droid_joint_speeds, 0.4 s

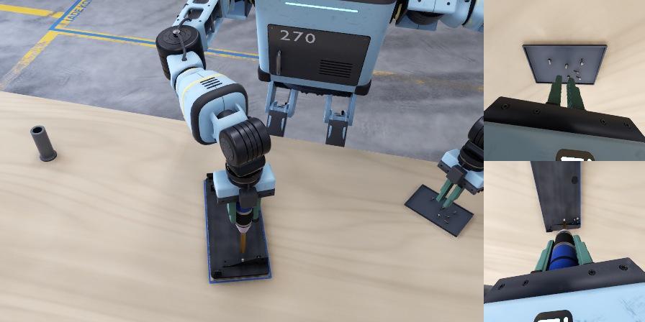R joints 108 9 -85 54 -96 92 19, 623 -79 198, 0 0 -100, -44 90 0, 35. L joints 65 87 -76 123 70 -50 -5, 352 386 50, 18 -19 -97, 71 71 0, 12. Torso joints 446. Base. Camera 1185 43 959, -67 -15 -72, -23 97 1

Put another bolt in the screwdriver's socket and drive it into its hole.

[0.01, 0.00, 0.00, 0.00, 0.00, 0.01, 0.00, 0.77, 0.00, 0.00, 0.00, 0.00, 0.00, 0.00, 0.00, 0.89, 0.000, 0.000, 0.000, 0.000]
